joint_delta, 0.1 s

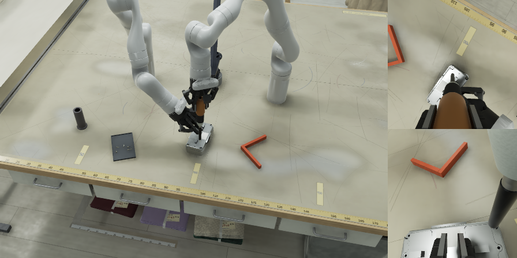R joints 11 41 -13 114 -69 34 -64, 434 13 98, -3 66 -75, 96 -20 -22, 12. L joints 37 30 5 70 -3 80 -60, 486 37 288, -1 0 -100, 47 -88 0, 36. Camera 1592 259 1328, -68 -15 -72, -21 98 -1

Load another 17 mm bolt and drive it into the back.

R531511495497465450487500 L494504502516502476508464
